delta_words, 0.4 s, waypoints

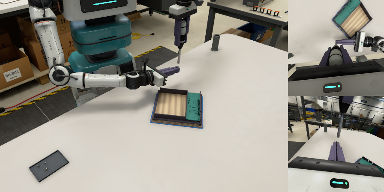R 149 627 1027, 79 15 59, 60 -1 -80, 2. L 159 480 1029, 0 100 0, -73 0 -68, 37. Base. Camera 718, -1 61 79, 100 1 0

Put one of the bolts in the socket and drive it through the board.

R up 19 near 3 tipaway 0 close 2 L up 1 close 16
